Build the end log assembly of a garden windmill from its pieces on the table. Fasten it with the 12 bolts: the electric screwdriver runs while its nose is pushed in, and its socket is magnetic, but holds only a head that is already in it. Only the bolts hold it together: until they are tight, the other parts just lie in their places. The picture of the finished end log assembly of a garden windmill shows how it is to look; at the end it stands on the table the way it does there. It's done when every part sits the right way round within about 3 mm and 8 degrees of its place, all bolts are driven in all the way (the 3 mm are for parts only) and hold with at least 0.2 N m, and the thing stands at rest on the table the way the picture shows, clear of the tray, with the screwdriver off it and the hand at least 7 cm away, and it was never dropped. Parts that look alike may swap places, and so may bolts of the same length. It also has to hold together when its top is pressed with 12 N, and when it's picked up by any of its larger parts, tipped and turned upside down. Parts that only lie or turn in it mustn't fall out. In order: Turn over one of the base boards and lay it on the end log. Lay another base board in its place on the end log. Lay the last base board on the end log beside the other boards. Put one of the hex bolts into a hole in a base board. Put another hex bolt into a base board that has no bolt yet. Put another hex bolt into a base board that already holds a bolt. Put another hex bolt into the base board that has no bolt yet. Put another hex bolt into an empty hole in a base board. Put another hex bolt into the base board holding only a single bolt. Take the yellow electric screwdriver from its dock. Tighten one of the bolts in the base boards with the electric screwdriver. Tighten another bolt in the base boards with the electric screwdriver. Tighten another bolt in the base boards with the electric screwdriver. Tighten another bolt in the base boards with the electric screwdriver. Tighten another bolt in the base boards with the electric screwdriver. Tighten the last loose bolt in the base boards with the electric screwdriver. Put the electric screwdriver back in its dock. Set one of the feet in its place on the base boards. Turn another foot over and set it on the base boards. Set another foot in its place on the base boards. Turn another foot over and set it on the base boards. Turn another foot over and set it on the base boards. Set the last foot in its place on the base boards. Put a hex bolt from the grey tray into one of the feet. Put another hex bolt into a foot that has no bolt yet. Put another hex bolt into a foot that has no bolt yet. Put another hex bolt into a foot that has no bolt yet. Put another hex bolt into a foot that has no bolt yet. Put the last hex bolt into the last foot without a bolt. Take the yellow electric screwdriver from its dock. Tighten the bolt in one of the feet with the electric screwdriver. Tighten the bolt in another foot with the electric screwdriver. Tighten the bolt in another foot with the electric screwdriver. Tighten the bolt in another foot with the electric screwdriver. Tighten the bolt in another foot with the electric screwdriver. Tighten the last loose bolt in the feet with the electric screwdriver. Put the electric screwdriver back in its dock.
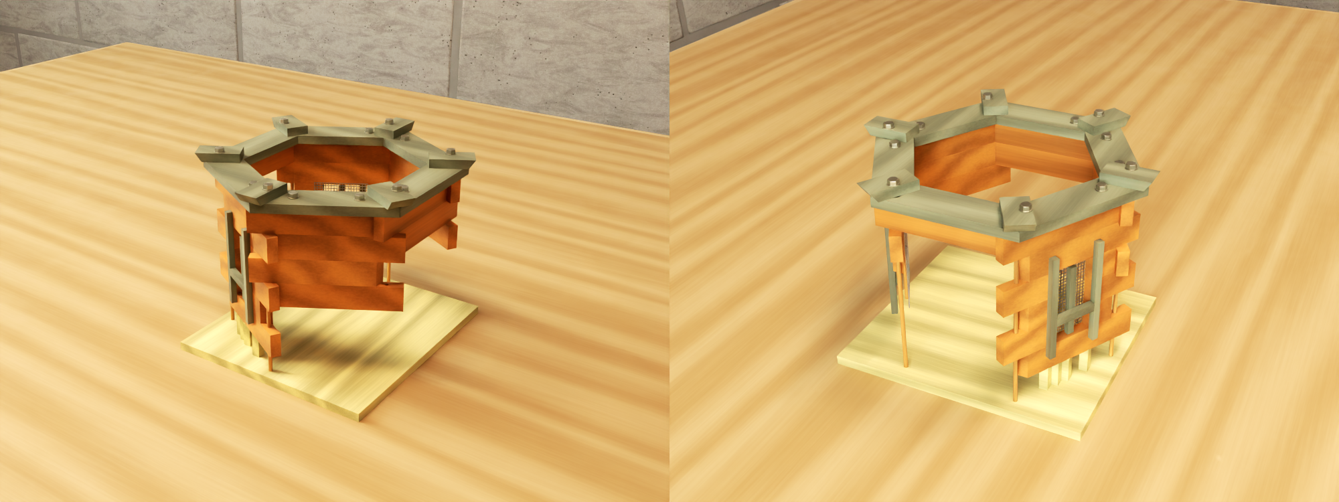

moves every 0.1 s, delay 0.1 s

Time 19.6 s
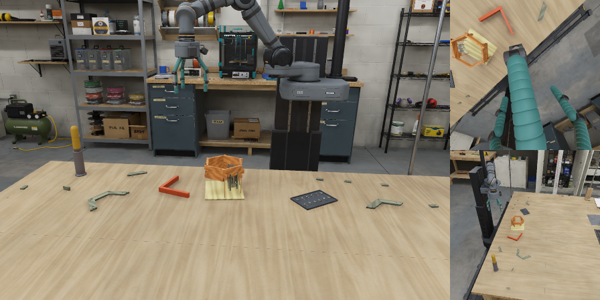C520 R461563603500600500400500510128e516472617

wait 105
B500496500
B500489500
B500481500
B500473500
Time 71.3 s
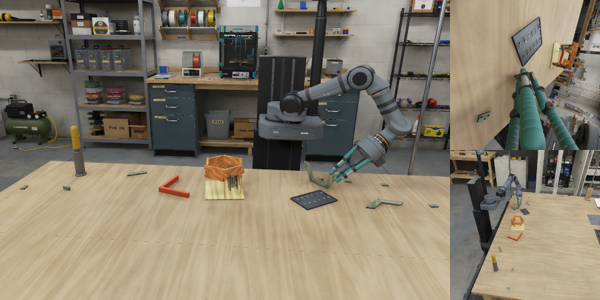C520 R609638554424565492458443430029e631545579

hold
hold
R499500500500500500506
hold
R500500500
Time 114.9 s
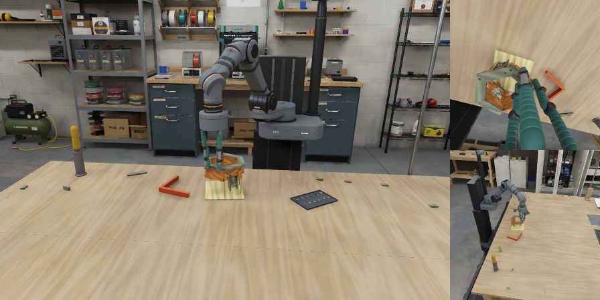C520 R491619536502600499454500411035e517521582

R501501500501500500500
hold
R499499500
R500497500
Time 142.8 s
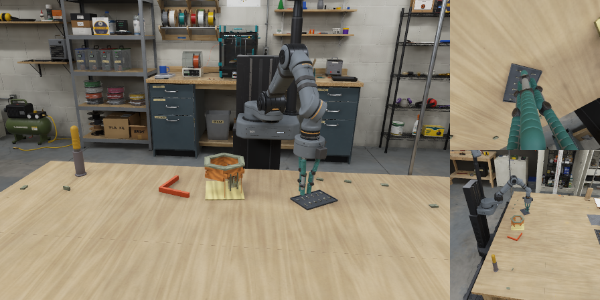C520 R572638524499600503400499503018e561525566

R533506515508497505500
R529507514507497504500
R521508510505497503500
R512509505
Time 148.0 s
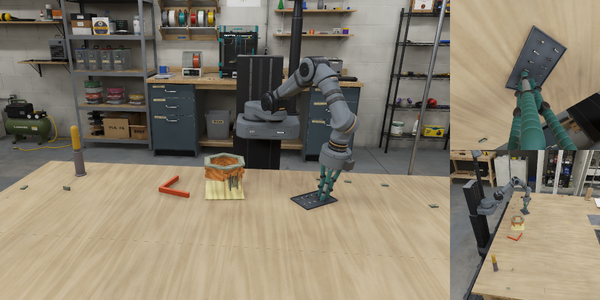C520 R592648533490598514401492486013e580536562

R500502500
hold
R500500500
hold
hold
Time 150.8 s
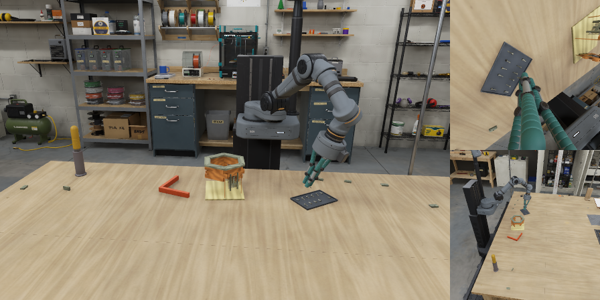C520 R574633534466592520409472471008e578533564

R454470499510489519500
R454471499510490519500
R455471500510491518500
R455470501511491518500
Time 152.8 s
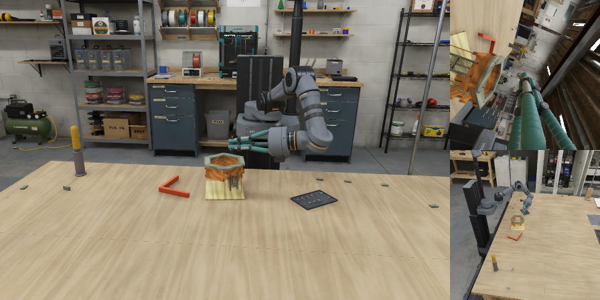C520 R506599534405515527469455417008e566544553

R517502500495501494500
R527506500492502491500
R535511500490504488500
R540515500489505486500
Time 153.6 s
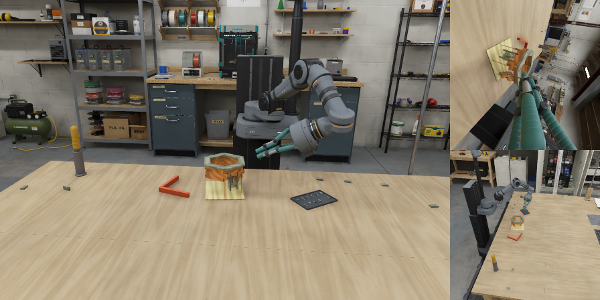C520 R534608534419552528445448435008e574538559

R543524501489508484500
R542525501489508483500
R542525500489508482500
R541525500490509482500
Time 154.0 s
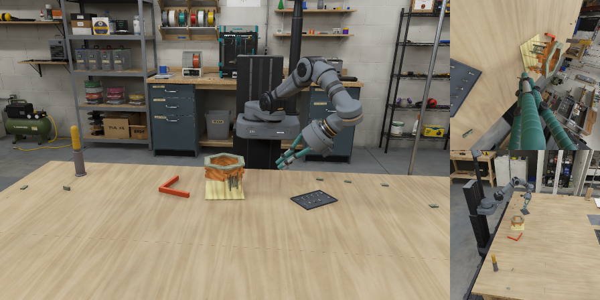C520 R553618534437573525427454450008e578536562

R541525500491510483500
R541525500491510483500
R542525501491510482500
R542524501492510482500
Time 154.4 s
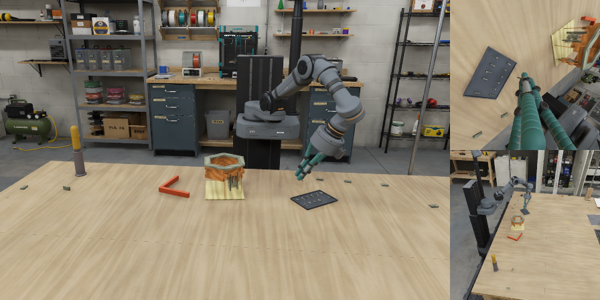C520 R571629534460589521411468467008e578534563

R540523500493510483500
R535521499494509486500
R527518499495507488500
R518515499497505491500
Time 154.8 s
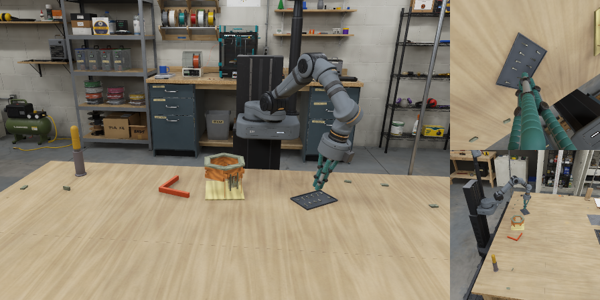C520 R588639534482597516403485482008e579533565

R510511499499503495500
R504507499
R502503500499500499500
R500500500
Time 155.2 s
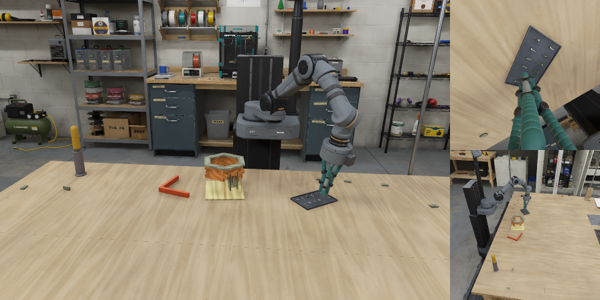C520 R592643533489598515401491486008e579534564

hold
R499500500
R500502500
R500503500
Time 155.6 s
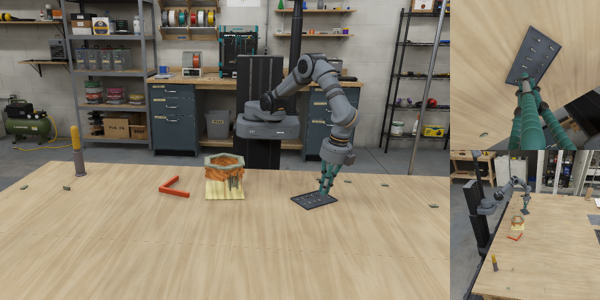C520 R592643533490598514401492486008e579533564

R500504500
R500504500
R500504500
R500503500
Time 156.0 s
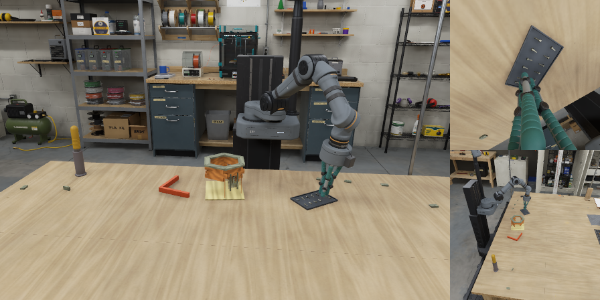C520 R592645533490598514401492486008e579534564

R500503500
R500503500
R500503500
R500503500
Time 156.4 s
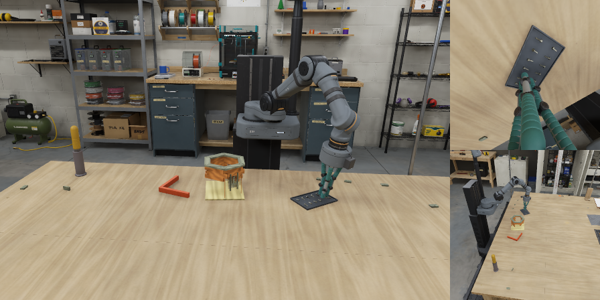C520 R592646533490598514401492486008e579535563

R500504500
R500504500
R500503500
R500503500
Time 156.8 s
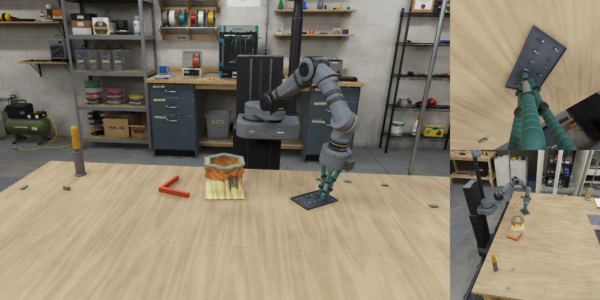C520 R592648533490598514401492486008e580536562

R500503500
R500503500
R500500500
hold
hold
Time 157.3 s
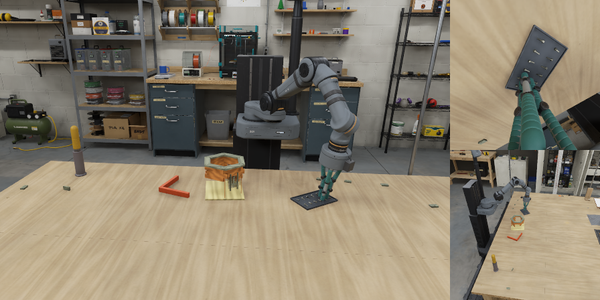C520 R592648533490598514401492486008e580536562

hold
hold
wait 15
R500500500500500500515
R500500500501500500506
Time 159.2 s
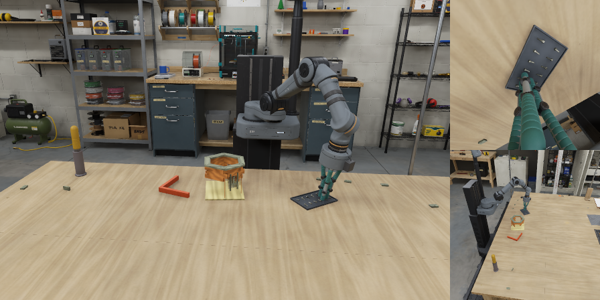C520 R592648533490598514401492486008e580536562

hold
R500500499
R500497500
R500493500
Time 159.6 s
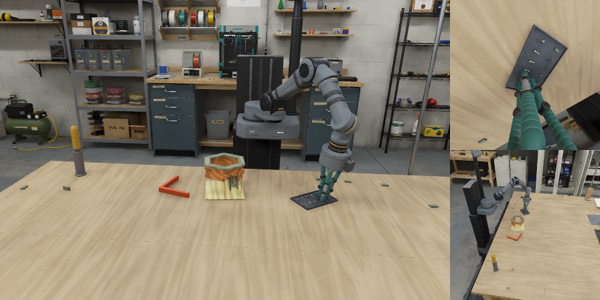C520 R592648533490598515401492486014e580537562

R500490500
R497489498497500498500
R493490495493500495503
R491492493492500494500
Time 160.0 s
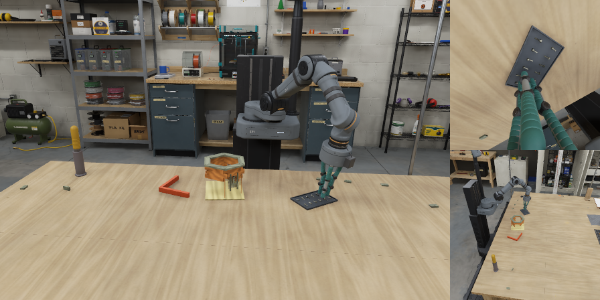C520 R591644533491599513401493486014e578533564

R491494493493500494500
R493499495495500496495
R496504497496500497500
R499504499
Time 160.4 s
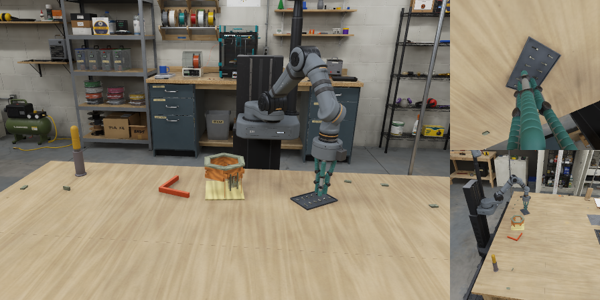C520 R588642530499600502401499487017e572527567

R500502500
hold
hold
hold
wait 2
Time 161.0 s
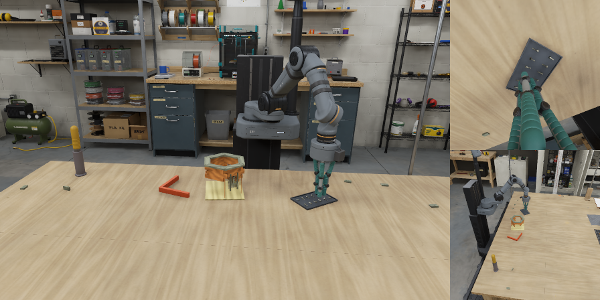C520 R587643530500600500401500487012e571527567

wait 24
R503502503
R506504505499499500500
R508504506499498500500
R508504506500497500500
R506504505
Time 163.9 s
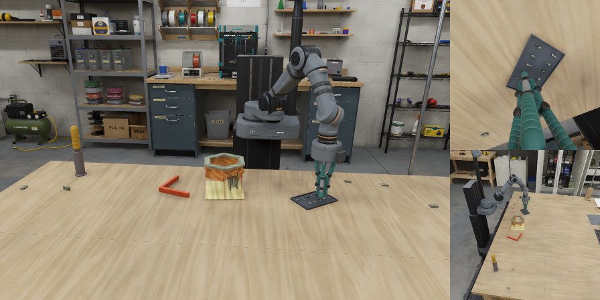C520 R590644531500600499401500485012e573527568

R505505504500498500500
R503505502
R501504501
hold
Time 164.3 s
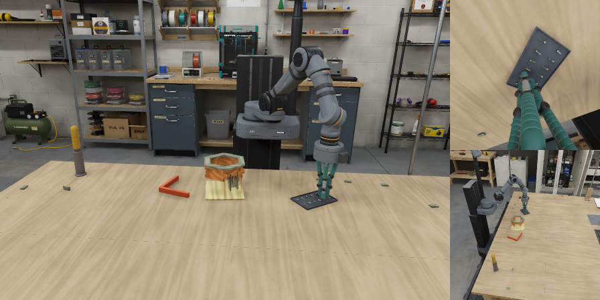C520 R592646533500600500402500482012e575528568

hold
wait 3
R500501500
R500502500
R500503500
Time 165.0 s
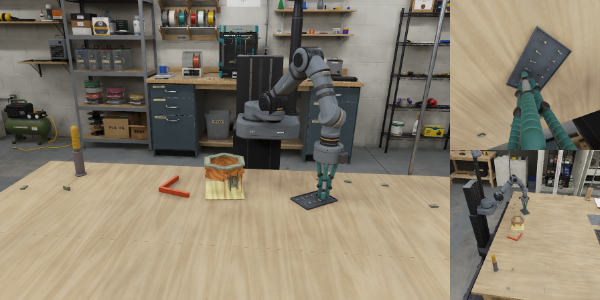C520 R592647533500600500402500483012e575528568

R500503500
R500503500
R499502500
R500502500
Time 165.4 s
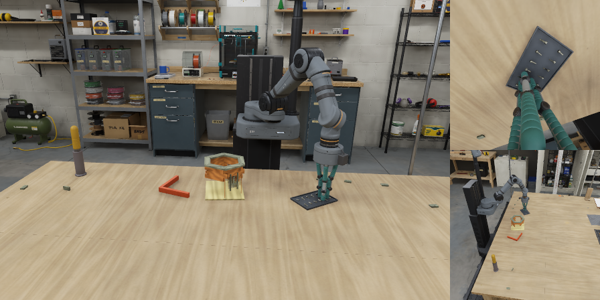C520 R592648533500600500402500483012e575529567

R500502500
hold
R500502499
R500500500
hold
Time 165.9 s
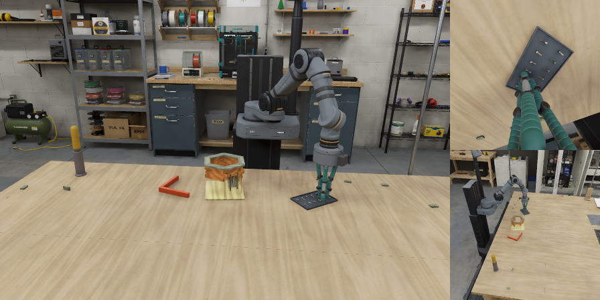C520 R592649533500600500402500483012e576529567

hold
hold
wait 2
R500500499500500500497
hold
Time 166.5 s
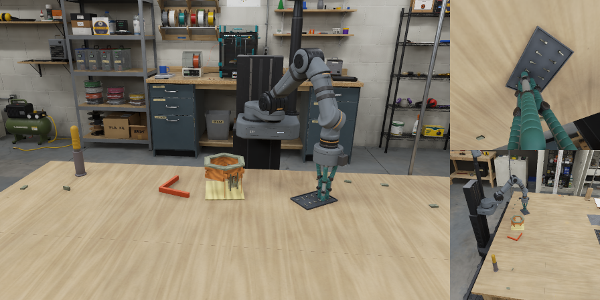C520 R592649533500600500402500483012e575529567

hold
R500500500500500500497
hold
hold
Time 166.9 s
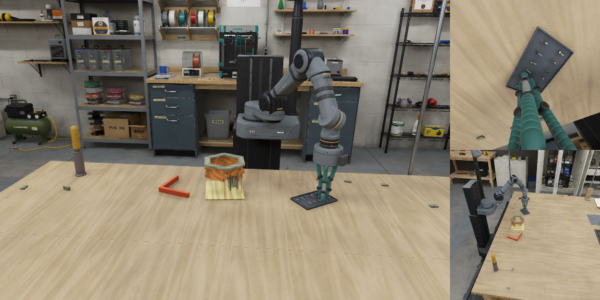C520 R592649533500600500402500483009e575529567

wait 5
R500500500500500500495
R500499500
R501497500
R501495500
R496492501501500501500
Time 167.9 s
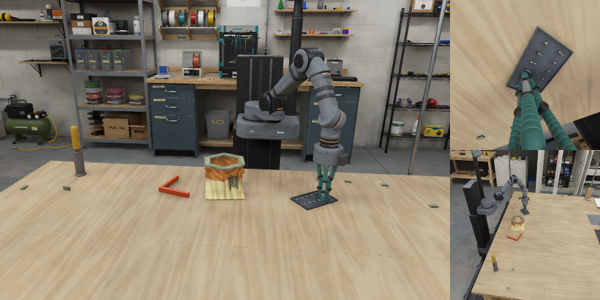C520 R592648533500600500402500483009e575529567

R484484501502498505500
R472477500503495510500
R463474500505493514500
R459473499506492516500
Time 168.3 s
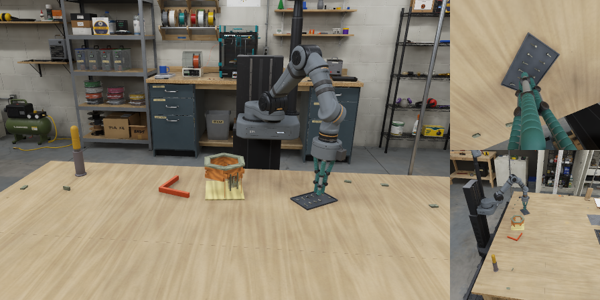C520 R586642533493600502402494479009e573526569

R456473500506492517500
R456473501506492517500
R457473502507492517500
R457473501508493517500
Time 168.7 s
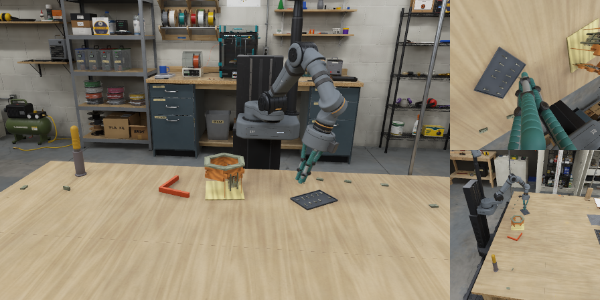C520 R567630534471595508409475466009e570524571

R457473501509493517500
R456473501509493517500
R456473499509493517500
R457474498510493517500
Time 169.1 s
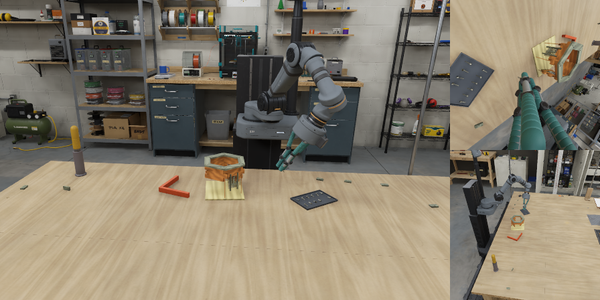C520 R549618535449584515421460453009e568524570

R456476498511494517500
R455479498511494517500
R452485500511494517500
R450491501511494517500
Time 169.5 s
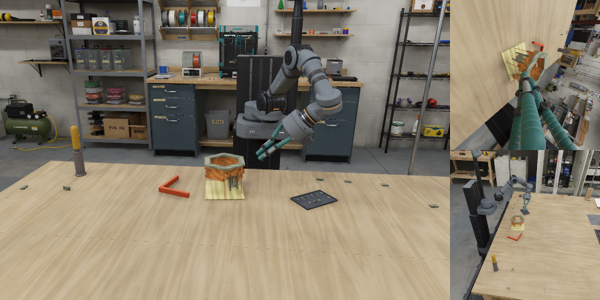C520 R530608534429567521437452439009e566526566

R451495501511495516500
R454497500511496514500
R461497501509497512500
R468498501507497510500
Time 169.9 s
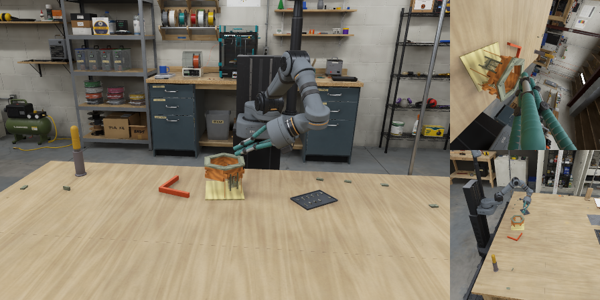C520 R509605535415546525452451427009e561532559

R477498500505498507500
R485499500504499505500
hold
R499500500
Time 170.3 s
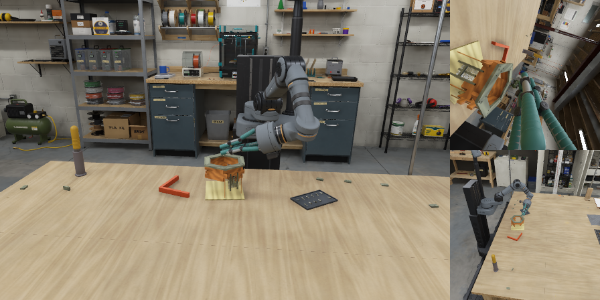C520 R498604535410534526460453422009e557536556

hold
hold
hold
hold
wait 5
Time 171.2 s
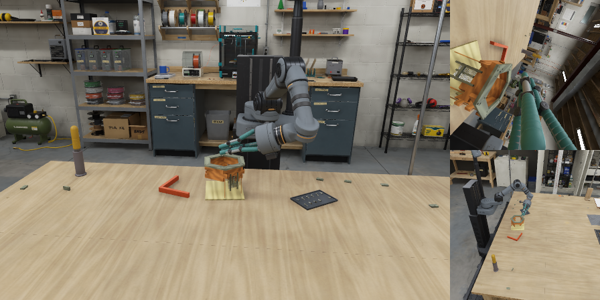C520 R498604535409534526460453421009e557536555

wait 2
R500501500500500501500
R499506499501500504500
R499510498502500507500
R499512498503500508500
R500512499502500508500
